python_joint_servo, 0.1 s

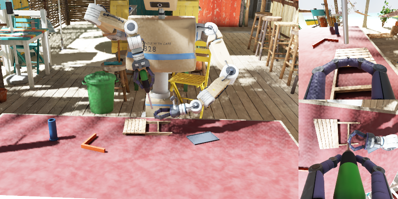R joints 120 16 -111 113 -53 16 101, 351 -71 269, 4 25 -97, 1 97 25, 28, tips 0 -22 145, 0 22 146. L joints 45 26 -87 75 -15 30 127, 350 -32 97, -1 -97 -24, -100 1 0, 0, tips 0 6 129, 0 -5 130. Torso joints 540. Base. Camera 1938 18 828, -93 -4 -37, -5 100 0
right.servo_j([2.086, 0.287, -1.945, 1.974, -0.920, 0.282, 1.762])
right.gripper.move(0.028)
right.move_thumb(0.000, -0.022, 0.145)
right.move_index(0.000, 0.022, 0.146)
left.servo_j([0.788, 0.449, -1.521, 1.316, -0.258, 0.520, 2.212])
left.gripper.move(0.000)
left.move_thumb(0.000, 0.006, 0.129)
left.move_index(0.000, -0.005, 0.130)
torso.move(0.540)
base.move(0.000, 0.000, 0.000)

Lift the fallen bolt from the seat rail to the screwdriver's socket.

right.servo_j([2.087, 0.287, -1.944, 1.976, -0.920, 0.282, 1.764])
right.gripper.move(0.013)
right.move_thumb(0.000, 0.004, 0.134)
right.move_index(0.000, -0.016, 0.125)
left.move_thumb(0.000, 0.004, 0.129)
left.move_index(0.000, 0.001, 0.126)
